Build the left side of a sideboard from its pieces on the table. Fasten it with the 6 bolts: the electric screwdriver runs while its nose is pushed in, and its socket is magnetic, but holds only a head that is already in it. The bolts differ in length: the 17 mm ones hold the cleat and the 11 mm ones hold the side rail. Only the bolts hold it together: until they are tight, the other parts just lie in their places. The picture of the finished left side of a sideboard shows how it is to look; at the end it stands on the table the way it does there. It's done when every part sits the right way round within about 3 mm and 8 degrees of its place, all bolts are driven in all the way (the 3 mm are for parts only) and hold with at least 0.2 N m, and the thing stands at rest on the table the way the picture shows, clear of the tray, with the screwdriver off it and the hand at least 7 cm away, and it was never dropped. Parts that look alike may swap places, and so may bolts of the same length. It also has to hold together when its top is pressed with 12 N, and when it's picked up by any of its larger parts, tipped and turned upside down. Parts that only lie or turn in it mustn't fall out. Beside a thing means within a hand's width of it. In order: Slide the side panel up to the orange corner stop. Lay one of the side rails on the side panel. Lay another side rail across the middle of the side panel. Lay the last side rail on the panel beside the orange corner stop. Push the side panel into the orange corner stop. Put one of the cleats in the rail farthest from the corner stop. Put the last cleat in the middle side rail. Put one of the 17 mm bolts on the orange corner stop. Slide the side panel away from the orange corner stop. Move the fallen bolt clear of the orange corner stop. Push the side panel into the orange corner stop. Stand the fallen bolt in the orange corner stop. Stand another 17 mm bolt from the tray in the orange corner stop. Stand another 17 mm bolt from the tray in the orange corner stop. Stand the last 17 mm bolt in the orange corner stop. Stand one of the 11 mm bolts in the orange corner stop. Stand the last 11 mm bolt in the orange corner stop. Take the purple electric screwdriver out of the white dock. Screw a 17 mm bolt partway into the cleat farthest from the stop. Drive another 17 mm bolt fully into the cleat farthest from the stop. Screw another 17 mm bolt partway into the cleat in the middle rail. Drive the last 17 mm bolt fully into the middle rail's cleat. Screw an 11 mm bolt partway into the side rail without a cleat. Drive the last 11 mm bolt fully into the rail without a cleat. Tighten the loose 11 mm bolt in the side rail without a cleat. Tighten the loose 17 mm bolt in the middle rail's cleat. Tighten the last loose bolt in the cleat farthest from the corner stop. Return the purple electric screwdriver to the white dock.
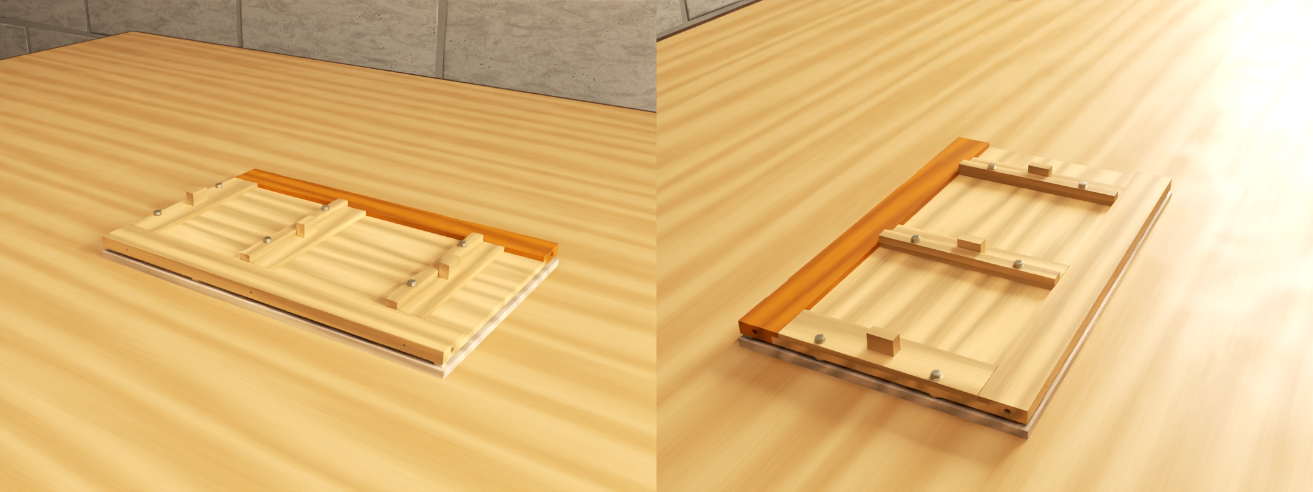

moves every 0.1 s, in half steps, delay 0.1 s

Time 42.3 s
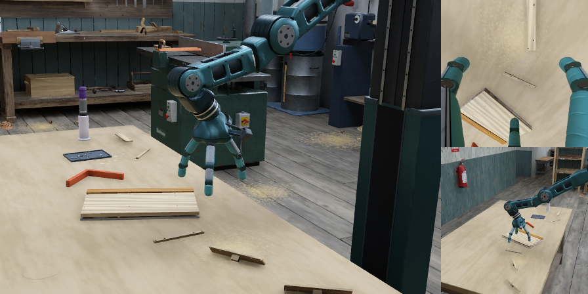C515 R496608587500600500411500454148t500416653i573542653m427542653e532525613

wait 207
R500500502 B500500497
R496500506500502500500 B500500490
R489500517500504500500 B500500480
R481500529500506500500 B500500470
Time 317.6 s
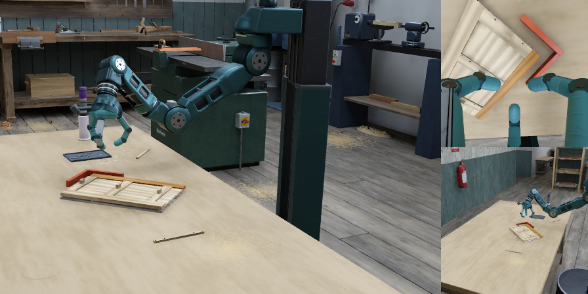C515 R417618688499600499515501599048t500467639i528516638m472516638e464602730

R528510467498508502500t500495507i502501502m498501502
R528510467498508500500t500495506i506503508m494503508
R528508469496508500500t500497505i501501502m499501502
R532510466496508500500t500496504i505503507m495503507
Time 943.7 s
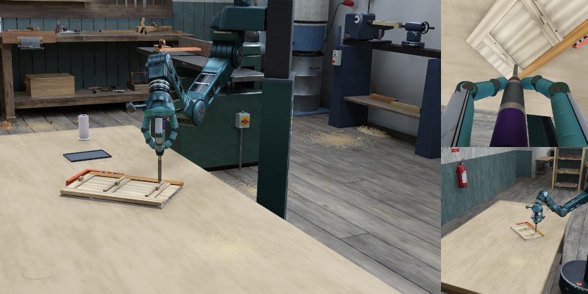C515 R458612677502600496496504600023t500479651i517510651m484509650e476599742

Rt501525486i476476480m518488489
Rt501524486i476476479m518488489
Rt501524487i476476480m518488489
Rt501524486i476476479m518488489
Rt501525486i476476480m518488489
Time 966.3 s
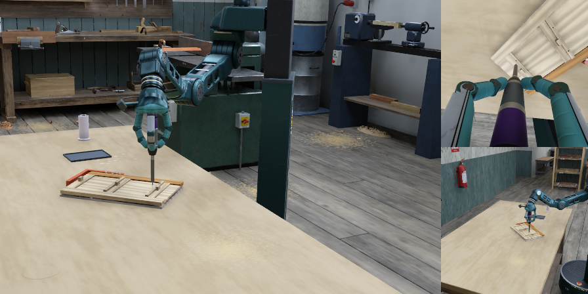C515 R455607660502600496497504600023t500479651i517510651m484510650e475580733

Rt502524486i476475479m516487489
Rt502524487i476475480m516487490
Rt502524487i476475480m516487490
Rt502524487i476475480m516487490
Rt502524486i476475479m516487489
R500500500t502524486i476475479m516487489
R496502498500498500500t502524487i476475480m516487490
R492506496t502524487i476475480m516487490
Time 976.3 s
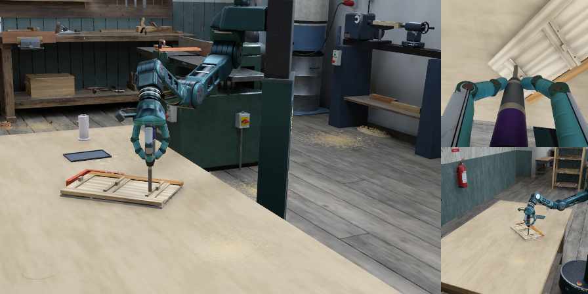C515 R453615659502600495496505600023t500479651i517510650m483510650e475583735

R502518502t502523487i478476481m515487490
Rt502523488i477476481m515487490
Rt502522488i478476481m515487490
R500518500t502522488i478476481m515487490
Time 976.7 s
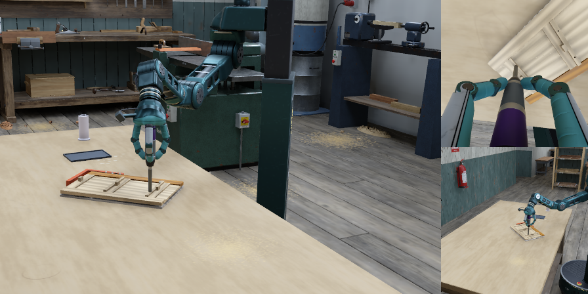C515 R453615659502600495495505600023t500479651i517510650m484510650e475584735

Rt502523488i477476481m515487490
Rt502525486i476475480m516487490
Rt502526485i476475480m516487490
Rt502522488i478476481m516487490
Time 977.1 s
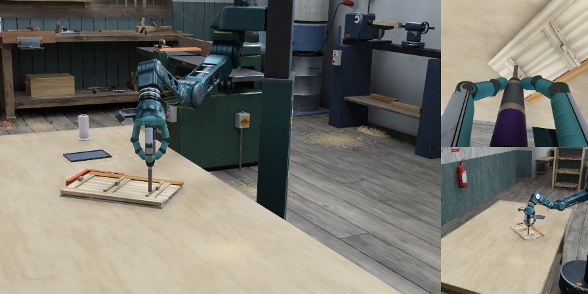C515 R453615658502600495495505600023t500479651i517510650m483510650e475583735

Rt502522488i478476482m516487490
Rt502522488i478476482m516487490
Rt502523488i477476481m516487490
Rt502523488i477476481m516487490
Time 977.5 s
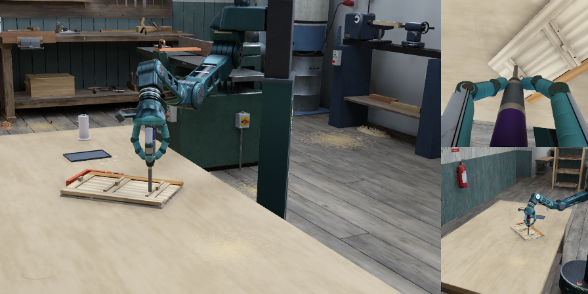C515 R453615659502600495496505600023t500479651i517510650m483510650e475584735

Rt502523488i477476481m516487490
Rt502523488i477476481m516487490
R500500500t502523487i477476481m516487490
R498434494t502523487i477476481m516487490
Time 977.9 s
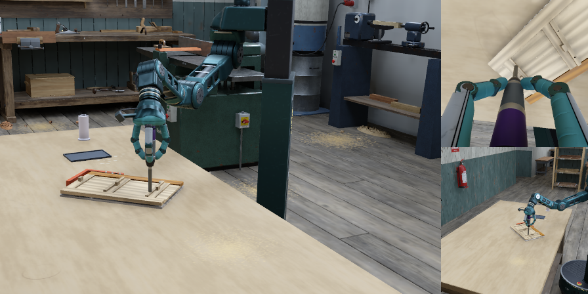C515 R453615659502600495496505600023t500479651i517510650m483510650e475584735

R497378488t502523487i477476480m516487490
R498392490t502524487i476475480m516487490
R502456502t502524487i476475480m516487490
Rt502524487i476475480m516487490
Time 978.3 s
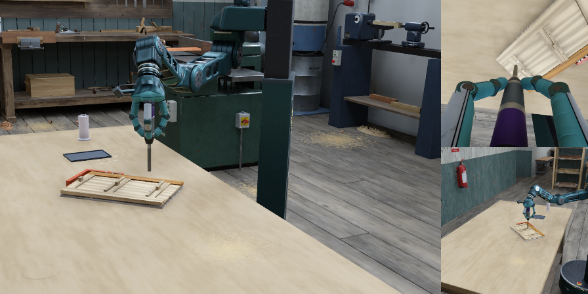C515 R453598657502600496496504600023t500479651i517510651m483510650e474569732

Rt502524487i476475480m516487490
Rt502524487i476475480m516487490
Rt502524487i476475480m516487490
Rt502524487i476475480m516487490
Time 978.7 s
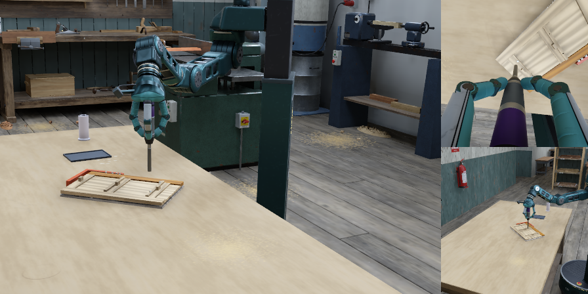C515 R453598657502600496496504600023t500479651i517510651m483510650e474570732

Rt502524487i476475480m516486490
R500498500t502524487i476475480m516486490
Rt502524487i476475480m516486490
Rt502524487i476475480m516486490
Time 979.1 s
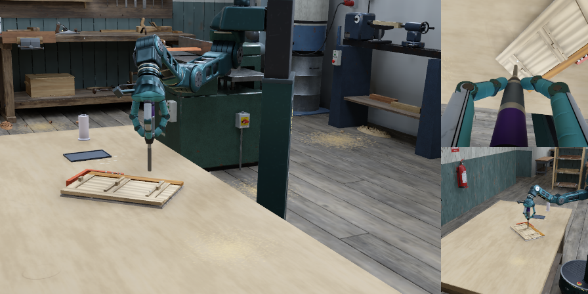C515 R453598657502600496496504600023t500479651i517510651m483510650e474570732

Rt502524487i476475480m516486490
Rt502524487i476475480m516486490
Rt502524487i476475480m516486490
Rt502524487i476475480m516486490
Rt502524487i476475480m516486490
Rt502524487i476475480m516486490
Rt502524487i476475480m516486490
Rt502524487i476475480m516486490
Rt502524487i476475480m516486490
Rt502524487i476475480m516486490
Rt502524487i476475480m516486490
Rt502524487i476475480m516486490
Rt502524487i476475480m516486490
Rt502524487i476475480m516486490
Rt502524487i476475480m516486490
Rt502524487i476476480m516486490
Rt502524487i476476480m516486490
Rt502524487i476476480m516486490
Rt502524487i476476480m516486490
Rt502524487i476476480m516486490
Rt502524487i476476480m516486490
Rt502524487i476476480m516486490
Rt502524487i476476480m516486490
Rt502524487i476476480m516486490
Rt502524487i476476480m516486490
Rt502524487i476476480m516486490
Rt502524487i476476480m516486490
Rt502524487i476476480m516486490
Rt502524487i476476480m516486490
Rt502524487i476476480m516486489
Rt502524487i476476480m516486489
R494498504t502524487i476476480m516486489
R485500511500502500500t502524487i476476480m516486490
R469504526500504500500t502524487i476476480m516486490
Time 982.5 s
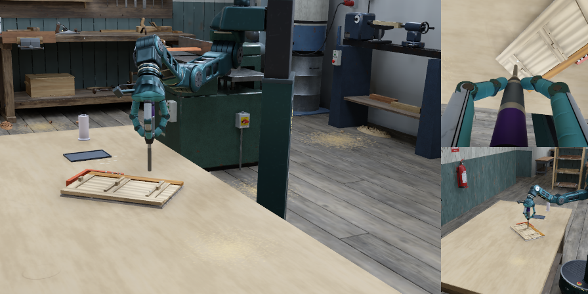C515 R452598657502600496496504600023t500479651i517510651m483510650e474570732

R454506538500506498500t502524487i476476480m516486489
R439510553500506498500t502524487i476476480m516486489
R433512563500508498500t502524487i476476480m516486489
R431514569500508500500t502524487i476476480m516486489
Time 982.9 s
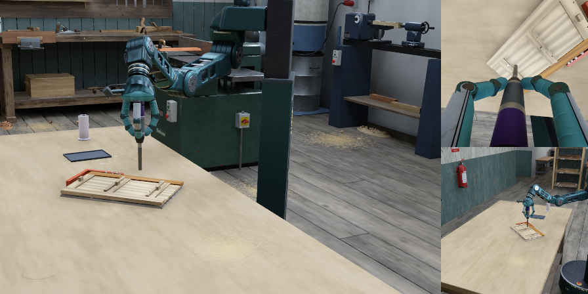C515 R443600664503600496500504600023t500479651i517510651m483510650e468575735

R434512573500508500500t502524487i476476480m515486489
R438512579500508500500t502524487i476476480m515486490
R440512583502508500500t502524487i476476480m515486490
R446512585502508500500t502524487i476476480m515486490
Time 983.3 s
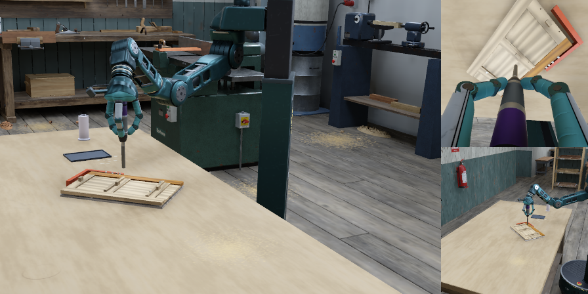C515 R429603679503600495505505600023t500479651i517510651m483510650e460584744

R452512586502508500500t502524487i476476480m515486490
R460512582502506500500t502524487i476476480m515486490
R467510572502506502500t502524487i476476480m515486490
R477506553t502524487i476476480m515486490
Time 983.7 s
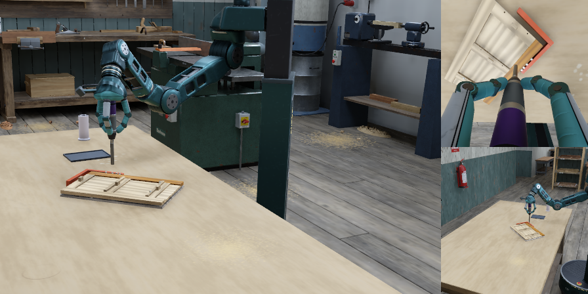C515 R419606697502600495511504599023t500479651i517510651m483510650e453592753

R486504537t502524487i476476480m515486490
R493500518500502500500t502524487i476476480m515486490
R498500508t502524487i476476480m515486489
Rt502524487i476476480m515486489
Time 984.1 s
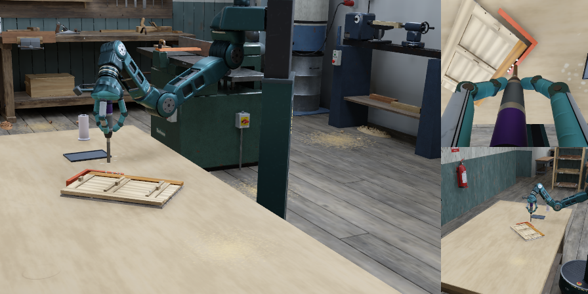C515 R415607706501600496513504599023t500479651i517510651m483510650e451596758

Rt502524487i476476480m515486490
Rt502524487i476476480m515486490
Rt502524487i476476480m515486490
Rt502524487i476476480m515486490
Rt502524487i476476480m515486490
Rt502524487i476476480m515486490
Rt502524487i476476480m515486490
Rt502524487i476476480m515486490
Rt502524487i476476480m515486490
Rt502524487i476476480m515486489
Rt502524487i476476480m515486489
Rt502524487i476476480m515486490
Rt502524487i476476480m515486490
Rt502524487i476476480m515486490
Rt502524487i476476480m515486489
Rt502524487i476476480m515486489
Rt502524487i476476480m515486490
Rt502524487i476476480m515486490
Rt502524487i476476480m515486490
Rt502524487i476476480m515486489
Rt502524487i476476480m515486489
Rt502524487i477476480m515486490
Rt502524487i477476480m515486490
Rt502524486i476476480m515486489
Rt502524486i476476480m515486489
Rt502524486i477476480m515486489
Rt502524487i477476480m515486489
Rt502524487i477476480m515486490
Rt502524487i476476480m515486490
Rt502524486i476476480m515486489
Rt502524486i477476480m515485489
Rt502524487i477476480m515485490
Rt502524487i477476480m515485490
Rt502524487i476476480m515485490
Rt502524486i477476480m515485489
R496506498t502524486i477476480m515485489
R492514496t502524486i477476480m515485489
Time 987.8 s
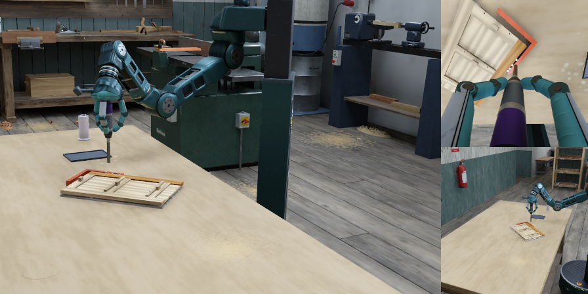C515 R415607706501600496513504599023t500479651i517510651m483510650e451596758

R488524497t502524487i477476480m515485489
R488528497500498500500t502524487i477476480m515485489
R492528498t502524487i477476480m515485489
R498522500500500500500t502524486i477476480m515485489
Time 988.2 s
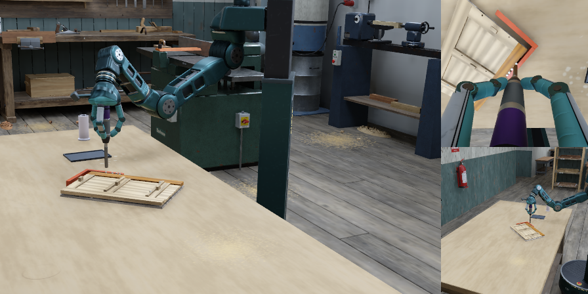C515 R413612705502600496513504599023t500479651i517510651m483510650e451597759

R500520502t502524486i477476480m515485489
R500518502t502524487i477476480m515485489
R500520502t502523487i477476480m515485489
R500518502t502523488i477476481m515485490
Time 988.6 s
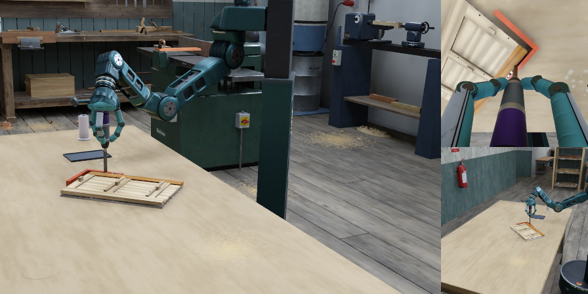C515 R413615705501600496513504599023t500479651i517510650m483510650e452599759

R500516500t502523488i477476481m515485490
Rt502523487i477476480m515485489
R500508500t502524487i477476480m515485489
R498502500t502523488i477476481m515485490
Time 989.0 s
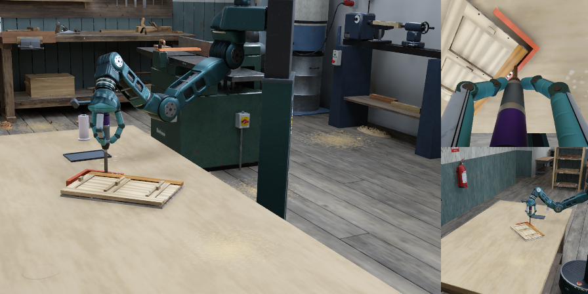C515 R413616705501600496513504599023t500479651i517510650m483510650e452600760

R498490500t502523488i477476481m515485490
R498478500t502523487i477476480m515485489
R502466500t502525486i477476480m515485489
R506454502t502525486i477476480m515485489
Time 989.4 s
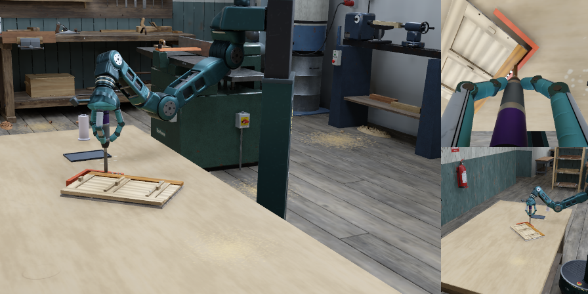C515 R413614705502600496513503599023t500479651i517510651m483510650e452598759

R508458504t502524486i477476480m515485489
R508466504t502524487i477476480m515485489
R506480502t502524487i477476481m515485490
Rt502524487i477476481m515485490
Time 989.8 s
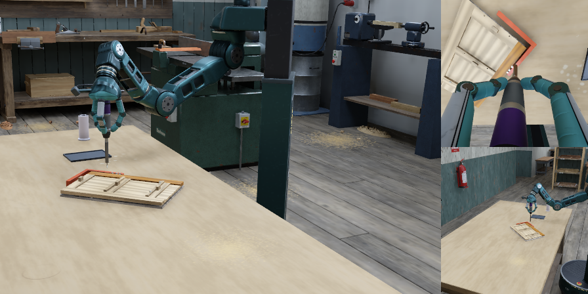C515 R414606705502600496513504599023t500479651i517510651m483510650e450595757

Rt502524486i477476480m515485489
Rt502524486i477476480m515485489
Rt502524486i477476480m515485489
Rt502524487i477476481m515485490
Rt502524487i477476481m515485490
Rt502524487i477476481m515485490
Rt502524487i477476481m515485490
Rt502524486i477476480m515485489
Rt502524486i477476480m515485489
